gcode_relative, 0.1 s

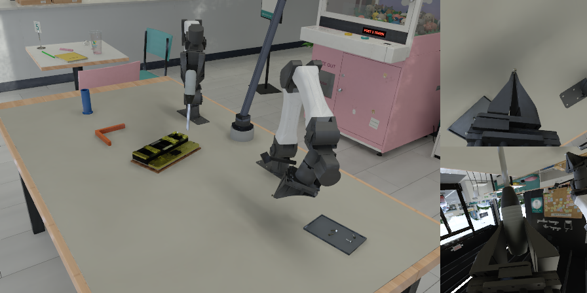R 260 11 274, 59 76 -27, -79 61 -4, 37. L 249 481 70, 20 -27 -94, -69 -72 6, 2. Camera 965 1171 723, -52 -72 -45, -82 58 3

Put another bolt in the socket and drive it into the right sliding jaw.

T1 G91 G1 X-15.3 Y12.5 Z6.6 A2.6 B-1.4 C1.7 S27.1
T2 G91 G1 X4.7 Y-15.9 Z2.7 A-1.6 B-1.8 C-3.0 S0.0
